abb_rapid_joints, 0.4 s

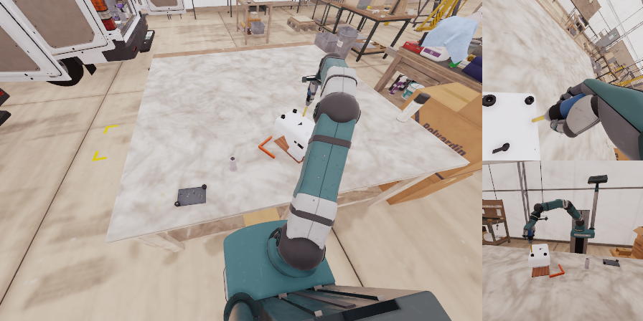R joints 28 46 53 45 -10, 711 -333 313, -7 -8 -99, 94 -34 -4, 27, tips 15 28 124, 24 72 125, 6 69 125. Torso joints 619. Base. Camera 11 161 801, 59 -10 -80, -17 -99 0
MoveAbsJ [27.8,46.4,53.4,45.1,-9.7], vmax, fine, tool0;
g_MoveTo 27.1;
Set_thumb [15.3,28.1,123.9];
Set_index [24.1,71.9,125.0];
Set_middle [5.5,68.7,125.1];
Set_torso [618.6];
Set_base [0.0,0.0,0.0];

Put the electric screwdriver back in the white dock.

MoveAbsJ [27.8,46.0,52.6,46.4,-9.6], vmax, fine, tool0;
g_MoveTo 12.1;
Set_thumb [20.0,57.0,113.0];
Set_index [21.6,55.5,121.0];
Set_middle [6.0,60.5,122.0];
